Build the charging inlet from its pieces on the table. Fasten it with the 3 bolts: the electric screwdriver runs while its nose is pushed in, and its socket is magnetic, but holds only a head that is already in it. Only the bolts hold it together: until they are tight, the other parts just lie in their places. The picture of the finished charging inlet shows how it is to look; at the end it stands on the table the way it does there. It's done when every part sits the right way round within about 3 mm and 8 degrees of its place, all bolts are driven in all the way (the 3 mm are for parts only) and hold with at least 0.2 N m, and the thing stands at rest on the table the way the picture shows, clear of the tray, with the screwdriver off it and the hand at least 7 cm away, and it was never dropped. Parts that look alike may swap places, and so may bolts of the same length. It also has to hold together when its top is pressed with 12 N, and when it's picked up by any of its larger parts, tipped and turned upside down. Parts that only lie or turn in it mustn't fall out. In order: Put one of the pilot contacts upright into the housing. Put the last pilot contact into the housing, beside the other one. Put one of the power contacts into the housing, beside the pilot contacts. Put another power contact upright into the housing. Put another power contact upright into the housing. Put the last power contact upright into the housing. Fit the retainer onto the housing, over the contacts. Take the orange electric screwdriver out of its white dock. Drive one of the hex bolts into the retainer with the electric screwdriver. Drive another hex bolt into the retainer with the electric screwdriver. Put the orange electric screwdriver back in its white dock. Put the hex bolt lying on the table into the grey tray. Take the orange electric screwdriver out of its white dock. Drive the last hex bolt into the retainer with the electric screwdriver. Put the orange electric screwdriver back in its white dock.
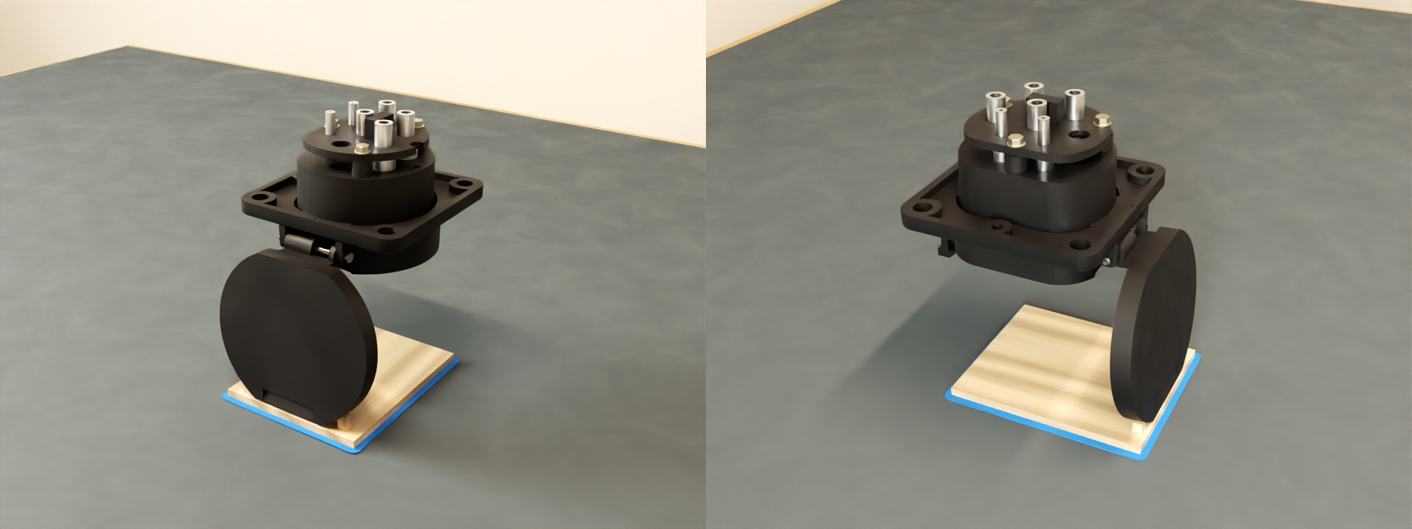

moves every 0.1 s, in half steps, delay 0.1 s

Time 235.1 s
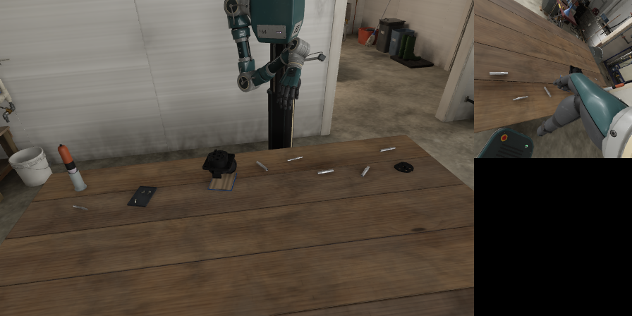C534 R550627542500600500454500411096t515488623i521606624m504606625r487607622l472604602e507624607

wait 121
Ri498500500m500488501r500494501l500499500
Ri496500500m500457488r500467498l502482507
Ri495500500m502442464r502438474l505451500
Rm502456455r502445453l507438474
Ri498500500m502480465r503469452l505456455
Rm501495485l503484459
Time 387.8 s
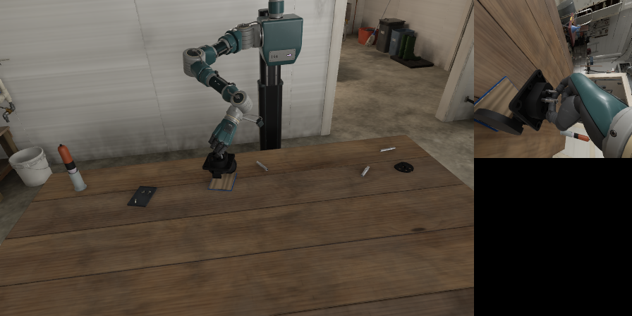C534 R469652486444582507488500401000t518536606i519556607m506545563r490543556l478542551e448586569

hold
hold
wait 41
Rt500504499
hold
hold
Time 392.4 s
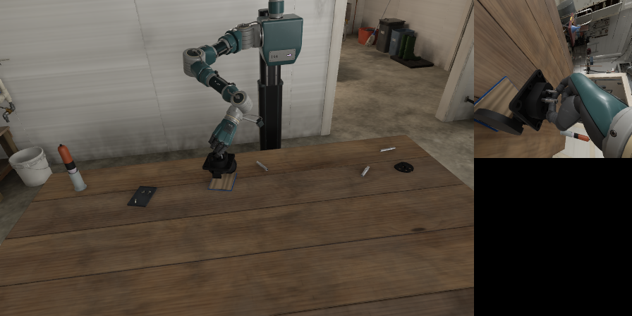C534 R469652486444582507488500401000t518536606i519556607m506545563r490543556l478542551e448586569

hold
hold
Rt501505498
hold
hold
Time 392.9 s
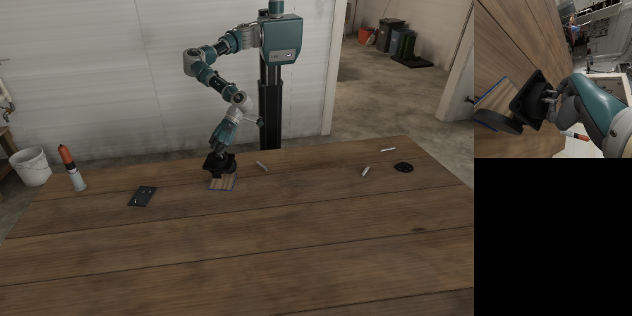C534 R469652486444582507488500401000t517536606i519556607m506545563r490543556l478542551e448586569

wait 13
Rt500504498
Rt500502500i500497499
Rt500499500i500501500
R502496502e502494496
R500492502t500498500i500502500
R500480502t500497501i500502500
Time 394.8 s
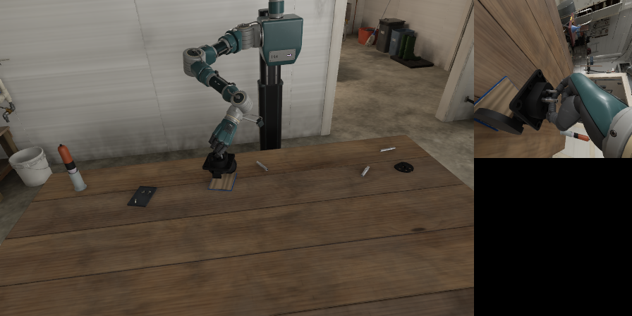C534 R469652486443582507488500401002t517535607i518558608m506545563r490543556l478542551e448585569

R502468504500502500500t500499500i500501500
R511454509500504498500t500494500i499507500m500499502r500499502l500499501
R519444514499506494500t500495500m500499506r500497503
R528444523497512490500r500498506l501498505
R537450532497518486500t500499500m500500506r500500504l501499504
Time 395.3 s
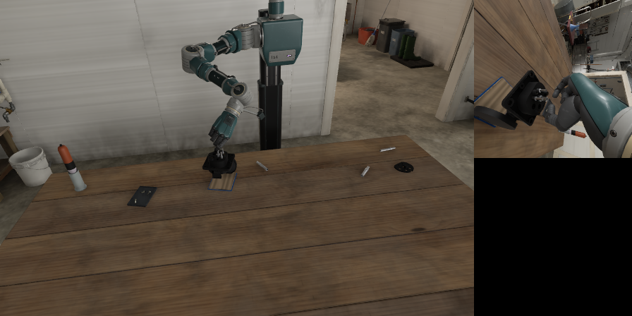C534 R471642488446584508484500401011t517529607i518565608m506544566r490541558l478541552e447581570

R543468536498524484500m500500506r500500503
R545484537496530481500r500500502l500500502e509494493
R546496539494532479500m500500503r500500502
R550500541492532479500r500500502l500500502
R554502546492532481500r500500502l500500502
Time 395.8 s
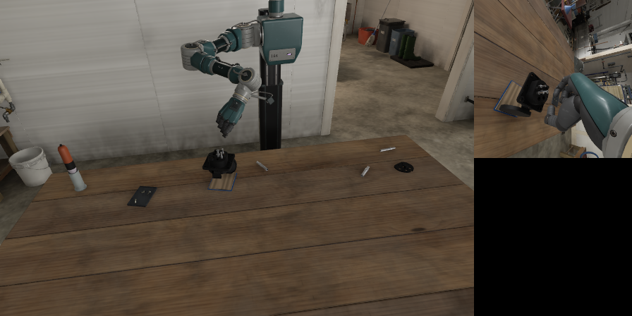C534 R483637498465592515461500408012t517528607i517566608m506544574r490541563l479539557e448581569

R556498548490532481500r500500502
R554498546488532481500r500499502l500500502
R550498543488532483500e509508493
R546500539488532483500
R543500536486530482500
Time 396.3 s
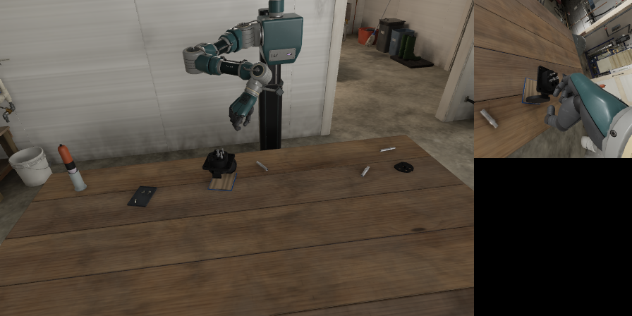C534 R497637509485598512436500423012t517528607i517566608m506544574r490540566l478539560e451584567

R537508532485528484500
R531518529487526487500
R530540525491520491500
R526562521492514495500
R521582516496508498500e514538497
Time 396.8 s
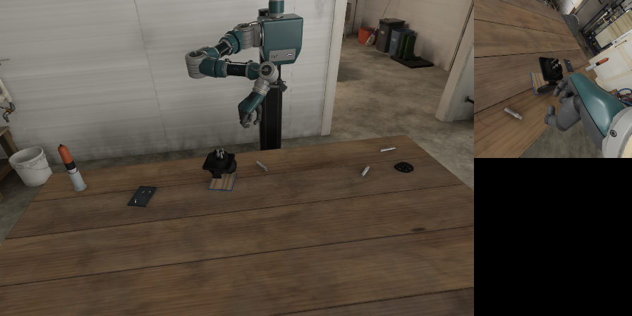C534 R507643516499600502420500440012t517528607i517566608m506544574r490540566l478539560e453591566

R515596514498504498500
R511604511
R511604509e518544502
R509590507
R508574505
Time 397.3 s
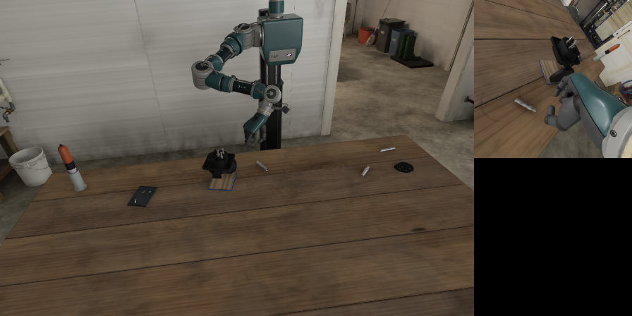C534 R510669519500600501418501442012t517528607i517566608m506544574r490540566l478539560e458602566

R506552505
R504530504
R502514502
R502504502
hold
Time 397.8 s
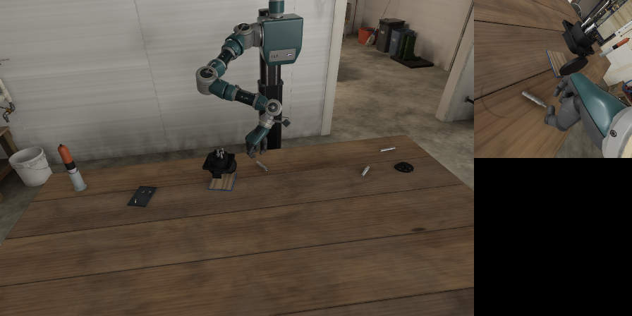C534 R511680519500600501418501442012t517528607i517566608m506544574r490540566l478539560e460607567

hold
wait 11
R502500502
R502510502
R502520502
R502532504
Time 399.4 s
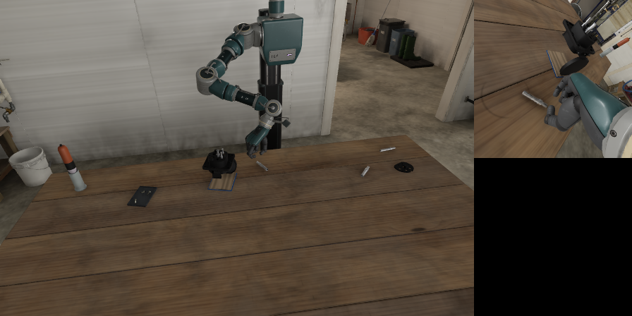C534 R511681519500600501418501442012t517528607i517566608m506544574r490540566l478539560e460608567

R502538504498500500500e510514499
R502538502
R502530500
R502520502
R502512502
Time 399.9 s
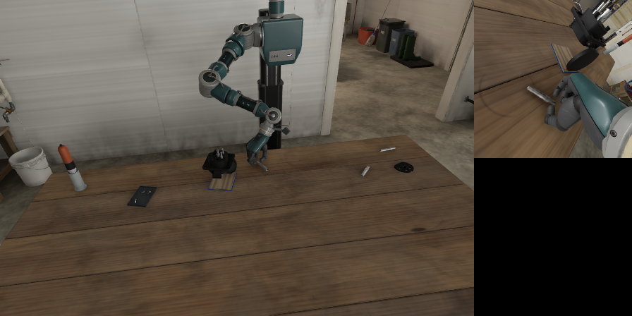C534 R511690519500600500418500442012t517528607i517566608m506544574r490540566l478539560e462611567

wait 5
R500502500
hold
R502504502
hold
R502504502t500505500i500496501
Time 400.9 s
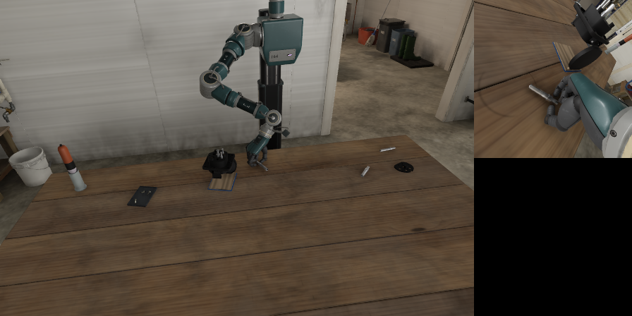C534 R511692519500600500418500442011t517528607i518565607m506544574r490540566l478539560e463612567

hold
hold
Ri500495500
hold
Rt500501500i500495500
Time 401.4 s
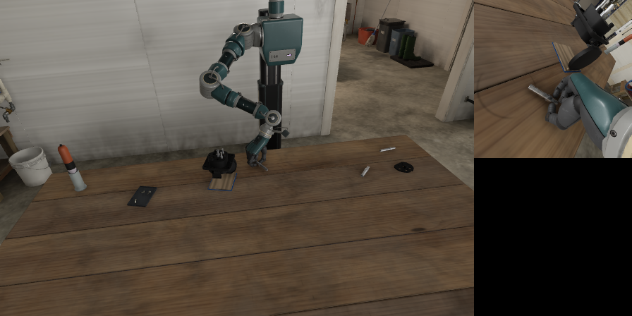C534 R510691519500600500418500442004t517533606i518561607m506544574r490540566l478539560e463612567

Rt500502500i500495500
hold
Rt501503500i501495501
hold
Rt500498500i500499500
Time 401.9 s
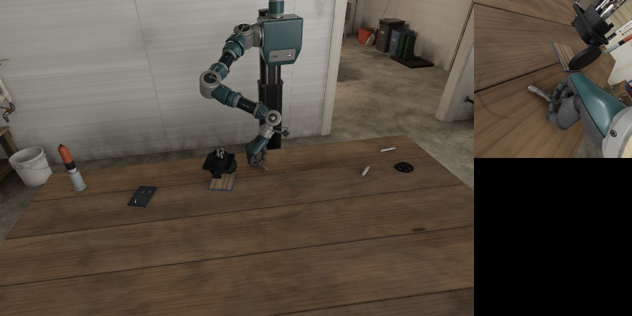C534 R510691519500600500418500443000t518535607i519558608m506544574r490540566l478539560e463611567

R506504505t500501498i500498498r500500499l500500499
R504498502t500503497i500496497m500500497r500500497l501500497
R502490500t501503498i501497498
R502480496i500497499m500500497r500500497
R502476496t500502500i500498500m500500497r500500497l500500498
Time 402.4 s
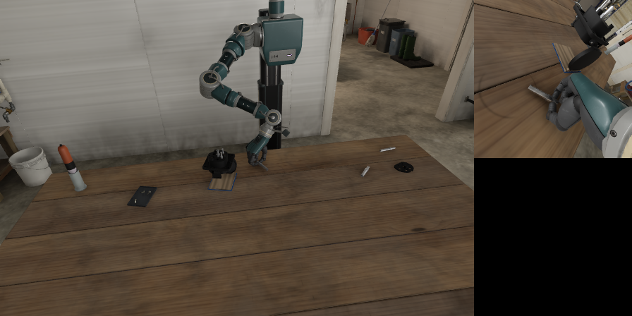C534 R511690518500600500418500442000t518535605i519557607m507544571r490540563l479540557e462611567

R502474496m500500497r500500497l500500498
R504474496t500501500m500500497r500501498l500500498
R507474493t500502499l500501498
R509476493l500501499
R507482495
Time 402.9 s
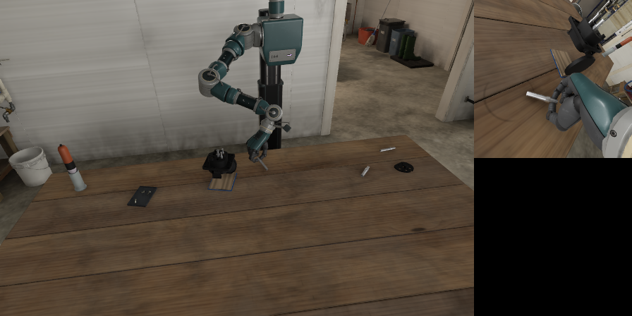C534 R512683516500600500418500442000t517535606i518557608m507544567r490541560l479540554e462608566

R504490498m500500501
R504496500l500500501
hold
hold
hold
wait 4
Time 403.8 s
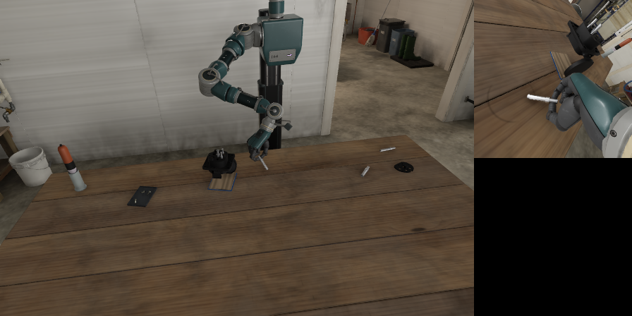C534 R512682516500600500418500442000t517535606i518557608m507544568r490541561l479541555e462608566

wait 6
Rt501502500
hold
hold
Rt500502499
hold
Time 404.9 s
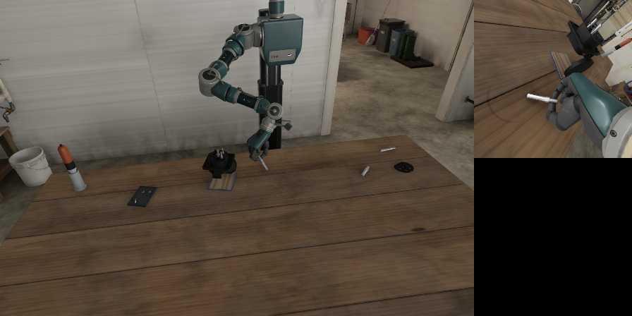C534 R512682516500600500418500442000t518535607i518557608m507544568r490541561l479541555e462608566

hold
R500496502500500502500t500503499i500496498
R500492502504500504500t500505498i501494497m500500499r499501499l500500499
R502484500508500505500t501506497m500500497r500501498l500500498
R502470500513500509500i501494497r500501497
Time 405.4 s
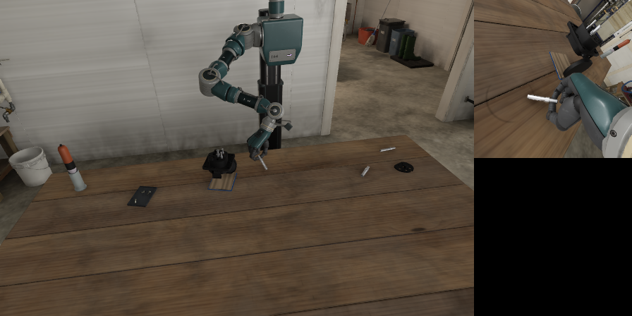C534 R512681516498600503418500442000t517535606i519556607m507544567r490541560l478541554e463607565

R500458500519498514500t501506497m500500497l500501498e518474480
R492452495525494515500m500501498r500501498l500501498
R483448490527490515500m500501498
R473450485525482511500r499501498
R470452479521474506500
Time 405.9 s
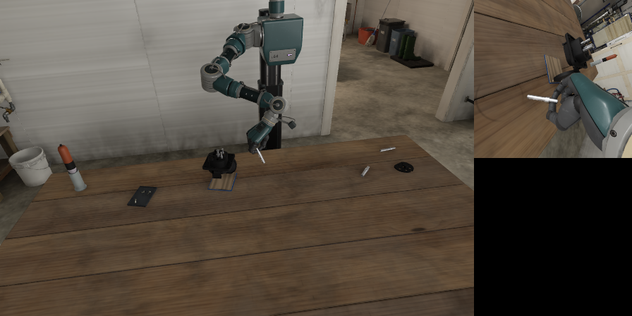C534 R508669514485596523423503436000t517536606i519556607m507545563r490543557l478542551e465600561

R472458477518470504500
R476462478516466504500
R480466478514464503500
R482468478514464503500e484468502
R484470480512464503500
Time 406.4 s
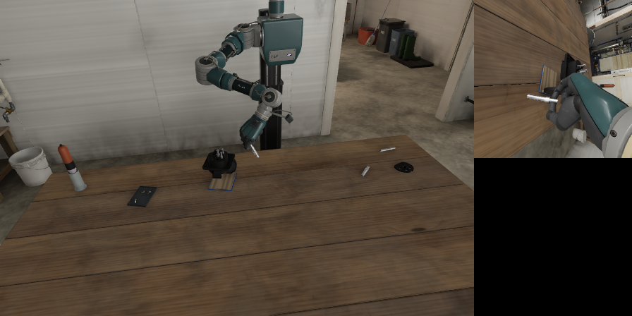C534 R501659508474591531446512417000t517536606i519556607m507545563r489543556l478542551e461591561

R484470480512466503500
R484472480512466505500
R484474480513466507500
R486474479513466507500
R488474479511464507500
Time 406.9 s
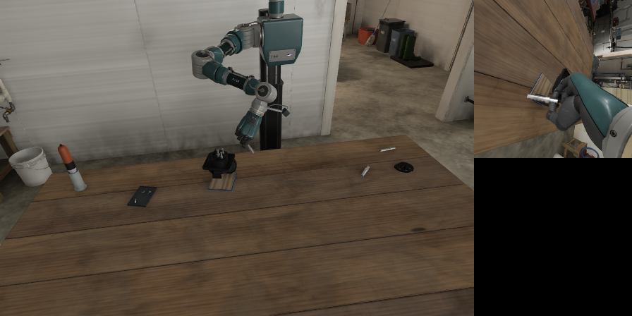C534 R496652502459586531474521406000t517536606i519556607m507545563r489543556l478542551e458586562

R486474481509464509500
R486476482511466511500
R488474483511466511500e498478500
R492476483509464511500
R491476485509464511500
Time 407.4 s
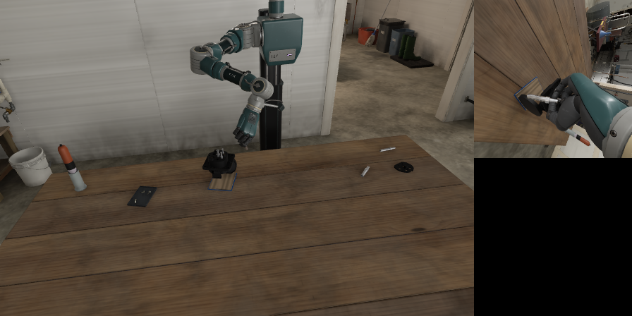C534 R492645496443579523503529404000t517536606i519556607m507545563r489543556l478542551e457581562

R491478487509466511500
R495478487507466511500
R499478490507464513500
R501478492507464513500
R503478494505464513500
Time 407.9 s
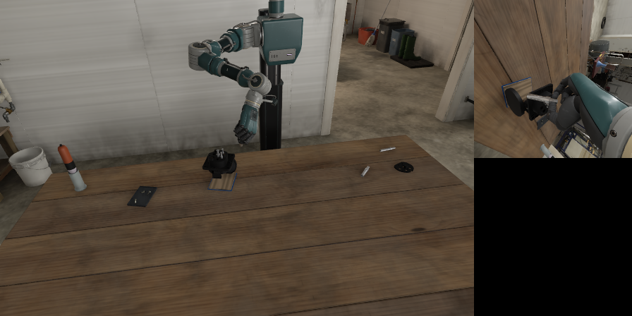C534 R490640492429570507529538412000t517536606i519556607m507545563r489543556l478542551e456578563

R504478496505464513500
R504478496505466515500e494482503
R504480498503466514500
R504480500503464512500
R500484502503466512500
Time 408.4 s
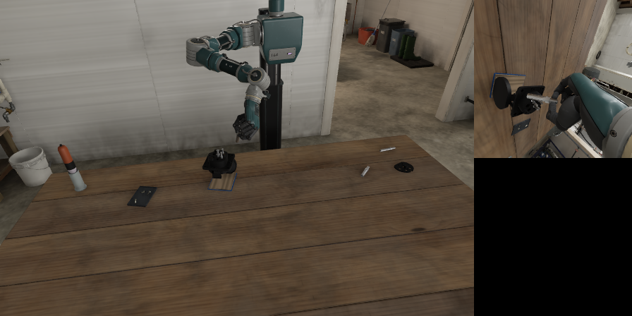C534 R490634490422561485551546427000t517536606i519556607m507545563r489543556l478542551e453574565

R492486499501472512500
R486496499501478508500
R486502499500484504500
R486506499500492502500
R490506499
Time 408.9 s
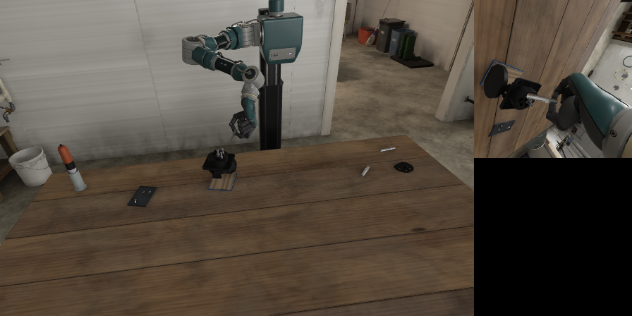C534 R487633488423556471560550438000t517536606i519556607m507545563r489543556l478542551e449574568

R496504500
hold
R502498504500500502500
hold
R502498502
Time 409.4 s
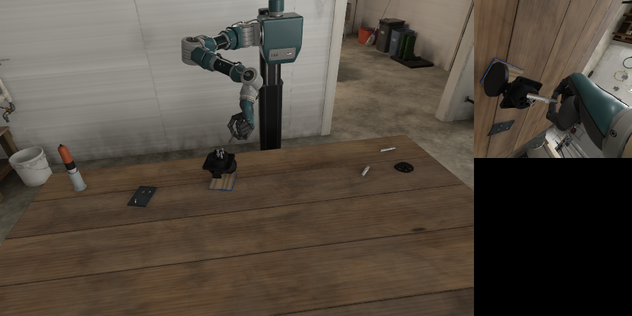C534 R486634488422556471559551438000t517536606i519556607m507545563r489543556l478542551e449574568

hold
hold
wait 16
R493498491
R480498478498498500500
R470500463498498502500t501505498
